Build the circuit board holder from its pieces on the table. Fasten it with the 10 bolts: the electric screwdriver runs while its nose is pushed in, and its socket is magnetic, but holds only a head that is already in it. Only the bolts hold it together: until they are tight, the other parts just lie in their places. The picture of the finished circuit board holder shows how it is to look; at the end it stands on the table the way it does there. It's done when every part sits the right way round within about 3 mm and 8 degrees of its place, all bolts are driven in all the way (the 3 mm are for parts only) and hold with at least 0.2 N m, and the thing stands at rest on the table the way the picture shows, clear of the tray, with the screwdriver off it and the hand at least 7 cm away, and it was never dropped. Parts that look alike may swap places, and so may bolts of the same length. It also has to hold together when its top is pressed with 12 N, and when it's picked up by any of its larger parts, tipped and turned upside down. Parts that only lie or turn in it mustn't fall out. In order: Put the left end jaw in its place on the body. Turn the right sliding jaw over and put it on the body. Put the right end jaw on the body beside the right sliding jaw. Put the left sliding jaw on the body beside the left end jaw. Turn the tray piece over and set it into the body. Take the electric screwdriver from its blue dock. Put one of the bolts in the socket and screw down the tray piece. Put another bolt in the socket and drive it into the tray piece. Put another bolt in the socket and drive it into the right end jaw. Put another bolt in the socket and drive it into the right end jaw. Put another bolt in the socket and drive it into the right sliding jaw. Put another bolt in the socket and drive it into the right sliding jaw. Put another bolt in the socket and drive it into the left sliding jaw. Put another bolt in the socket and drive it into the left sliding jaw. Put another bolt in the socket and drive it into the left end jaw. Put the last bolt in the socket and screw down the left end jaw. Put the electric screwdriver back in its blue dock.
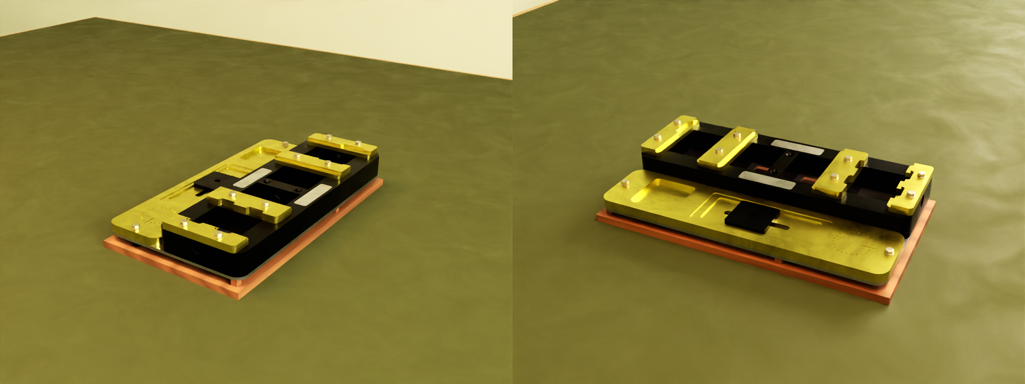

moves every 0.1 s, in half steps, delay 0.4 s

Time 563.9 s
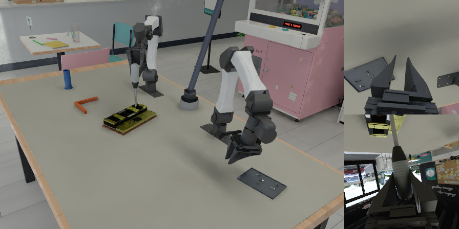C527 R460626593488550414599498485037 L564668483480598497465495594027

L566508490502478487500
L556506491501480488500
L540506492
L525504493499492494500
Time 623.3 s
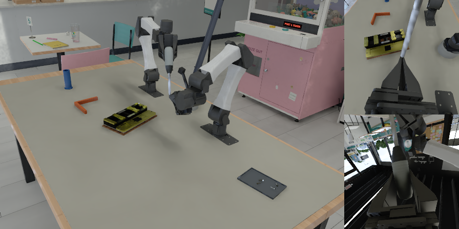C527 R500602585509502400600497509037 L502637565440547564578519559002

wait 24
R499440502
R499432504475500490500 L500492503502500501500
R501424506474500489500 L500498503500500500514
R500424507 L500500503500500500511
hold
hold
hold
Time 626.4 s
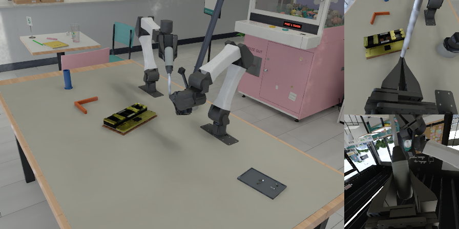C527 R500602585509501400599497509037 L502637565440548564578519559002

hold
hold
hold
hold
hold
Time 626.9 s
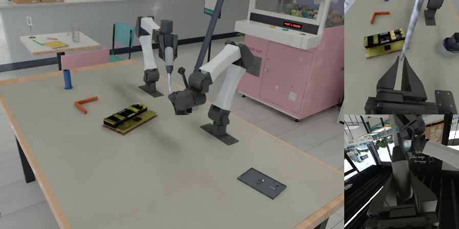C527 R500602585510501400599497510037 L502637565440548564578519559013

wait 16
L502500497
L509502484498498499500
L517504466
L524500441497496498500
R494424505 L529500425495492497513
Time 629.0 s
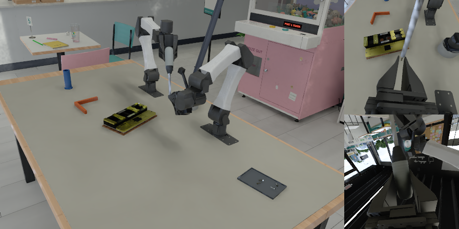C527 R500602585510501400599497510037 L502637565440548564578519559013

R480426501476504493500 L528506412494486491500
R460434498483506496500 L524514404494480484500
R427450495493512500500 L516522398495476477500
R403458495499518502500 L514526397494472474500
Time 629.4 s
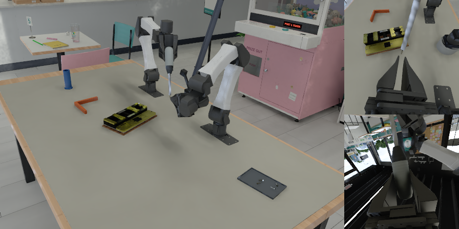C527 R500602585509501400600497509037 L505638558439549562577518561014

R391460498500520500500 L517528397495470472500
R386460505500520500500 L522528396496468470500
R386460512501520498500 L527528399496468470500
R392462521502520497500 L532528403495468472500
